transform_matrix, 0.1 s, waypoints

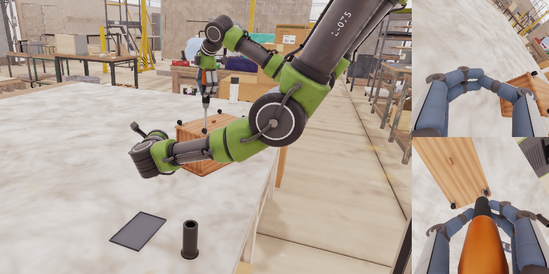R 636 -144 333, 2 -2 -100, -89 46 -2, 19, tips 0 -17 144, 12 21 147, -12 18 146. L 701 130 189, 81 -40 -42, -17 -86 49, 0, tips 0 4 129, 12 -3 130, -12 -5 131. Base. Camera 69 776 565, 48 -80 -35, -85 -53 4
right matrix: -0.457 -0.889 0.016 0.636 -0.890 0.456 -0.020 -0.144 0.011 -0.023 -1.000 0.333; gripper: 0.019; thumb: 0.000 -0.017 0.144; index: 0.012 0.021 0.147; middle: -0.012 0.018 0.146
left matrix: 0.556 -0.165 0.815 0.701 0.329 -0.856 -0.399 0.130 0.763 0.490 -0.421 0.189; gripper: 0.000; thumb: 0.000 0.004 0.129; index: 0.012 -0.003 0.130; middle: -0.012 -0.005 0.131
base: 0.000 0.000 0.000

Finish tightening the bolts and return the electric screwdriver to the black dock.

right matrix: -0.457 -0.889 0.018 0.633 -0.890 0.456 -0.020 -0.143 0.009 -0.026 -1.000 0.319; gripper: 0.004; thumb: 0.000 0.002 0.136; index: 0.012 0.001 0.140; middle: -0.012 0.002 0.140
left matrix: 0.560 -0.167 0.812 0.701 0.328 -0.855 -0.403 0.130 0.761 0.492 -0.424 0.189; index: 0.012 -0.002 0.129; middle: -0.012 -0.003 0.131
